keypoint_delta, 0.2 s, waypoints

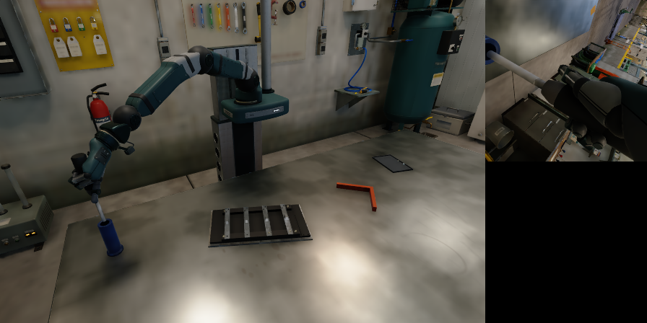R -476 349 571, -86 44 -24, 36 19 -91, 0, tips 66 95 79, 21 33 74, 5 29 64. Base. Camera 600, -2 47 88, 100 5 0

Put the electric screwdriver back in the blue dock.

R501502500501501500501500500t498500501i500500494m500505493 B500500500
